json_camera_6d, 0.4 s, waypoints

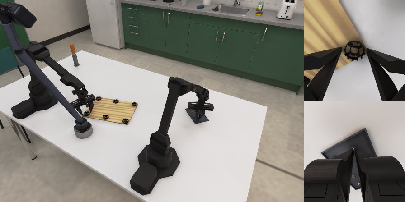R 295 107 1260, 0 79 61, -99 -8 9, 2. L -424 76 1286, 0 79 61, -77 39 -50, 50. Camera 1633, 0 -79 -62
{"right": {"position": [0.295, 0.107, 1.260], "rotation": [-0.121, 0.610, -0.783, -0.993, -0.078, 0.093], "gripper": 0.002}, "left": {"position": [-0.424, 0.076, 1.286], "rotation": [0.637, 0.469, -0.611, -0.771, 0.390, -0.504], "gripper": 0.050}}

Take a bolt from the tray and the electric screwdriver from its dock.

{"right": {"position": [0.294, 0.107, 1.260], "rotation": [-0.129, 0.609, -0.783, -0.992, -0.084, 0.099], "gripper": 0.000}, "left": {"position": [-0.426, 0.071, 1.282], "rotation": [0.632, 0.472, -0.615, -0.775, 0.387, -0.499], "gripper": 0.054}}
